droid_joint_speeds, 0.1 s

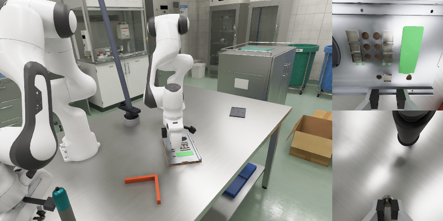R joints -12 16 -29 138 31 44 -102, 405 -638 94, 0 31 -95, 57 -78 -26, 9. L joints 57 30 -6 124 12 25 -88, 419 -72 55, -2 -4 -100, 78 -62 1, 25. Camera 964 -656 585, -64 65 -41, 73 69 -5

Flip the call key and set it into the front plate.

[0.18, -0.21, 0.08, 0.19, 0.28, 0.33, 1.12, 1.00, -0.81, -0.34, 0.72, 0.40, 1.06, -0.48, -0.60, 0.68]
